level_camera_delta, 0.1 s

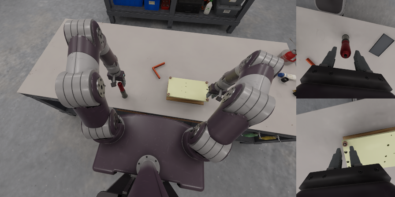R 441 784 359, -1 100 -1, -99 -1 16, 27. L -197 726 427, 0 100 -1, -99 0 16, 55. Base. Camera 930, 0 92 40, 100 0 0

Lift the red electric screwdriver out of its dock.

R500500500500500500500 L500527499500500500500 B500500500
